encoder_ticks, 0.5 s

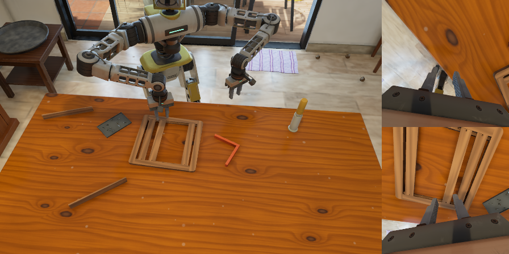R joints 105 51 -115 118 -88 74 71, 385 -199 123, 0 0 -100, -11 -99 0, 36. L joints 89 53 -100 117 -95 81 -105, 383 197 101, 0 0 -100, 18 -98 0, 38. Torso joints 371. Base. Camera 1299 -472 1171, -58 27 -77, 42 91 0
3247,2624,737,3388,1051,2887,2857,36,3064,2649,906,3384,963,2966,856,38,371,0,0,2048

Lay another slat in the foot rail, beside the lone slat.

3241,2634,731,3345,1039,2900,2691,36,3064,2648,906,3383,963,2966,856,38,371,0,0,2048
